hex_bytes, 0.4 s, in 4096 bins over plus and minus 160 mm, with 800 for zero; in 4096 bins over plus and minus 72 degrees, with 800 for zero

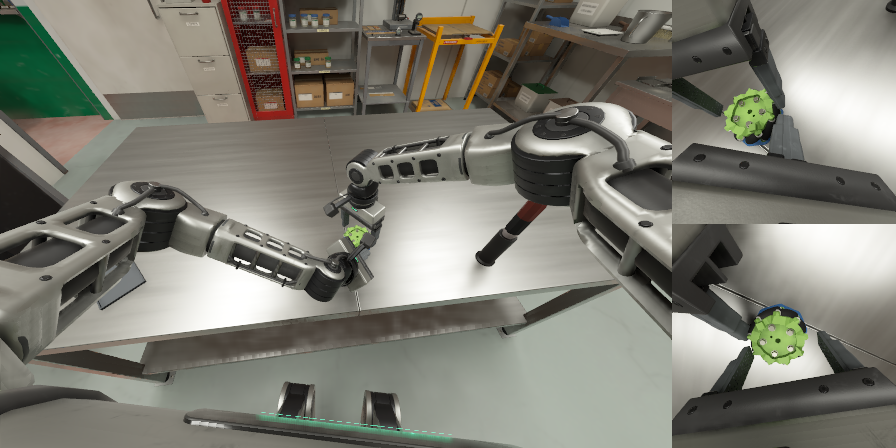R 62 486 380, 2 100 -1, -70 2 72, 89. L 76 502 320, 46 60 65, 52 40 -75, 0. Base. Head 5 50. Camera 522, 0 77 64, 100 0 0

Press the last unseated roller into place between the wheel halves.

7F07FF7EC800800800323800800800800800800FFF800800800800800
